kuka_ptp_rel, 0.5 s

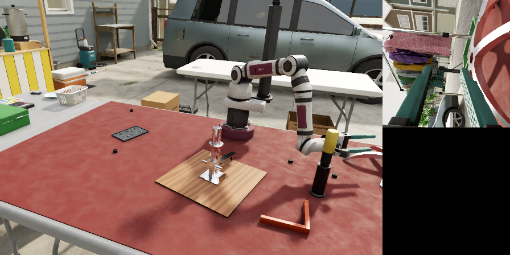R joints -48 66 96 78 102 75, 152 512 127, -47 88 1, 0 1 -100, 42. Camera 1217 218 557, -86 -32 -40, -36 93 3

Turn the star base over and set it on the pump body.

PTP_REL {A1 -2.62, A2 3.24, A3 -0.44, A4 2.67, A5 0.08, A6 -2.71}
